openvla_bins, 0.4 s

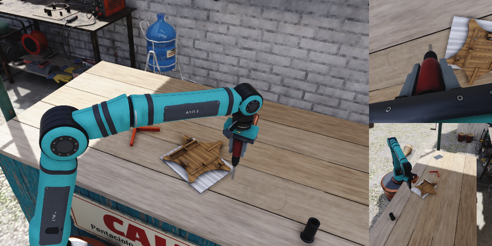R 191 102 1090, -2 79 61, -88 -31 37, 34. Base. Camera 1732, 2 -79 -61

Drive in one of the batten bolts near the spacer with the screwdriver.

70 111 173 128 128 128 56 128 128 128
